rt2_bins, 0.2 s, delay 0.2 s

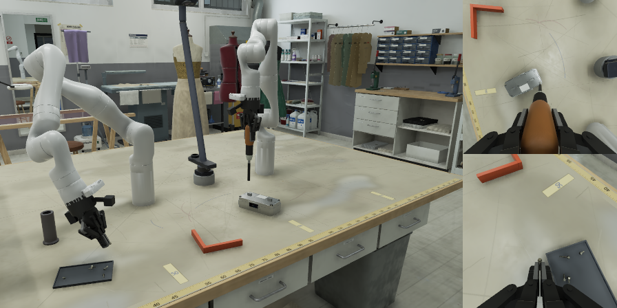R 407 -600 68, 27 33 -90, 77 -64 -1, 2. L 311 24 287, 1 -1 -100, -99 14 -1, 36. Camera 1423 -866 599, -78 56 -27, 58 81 0

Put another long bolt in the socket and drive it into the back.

0 122 162 128 161 104 145 255 128 128 128 128 128 128 196
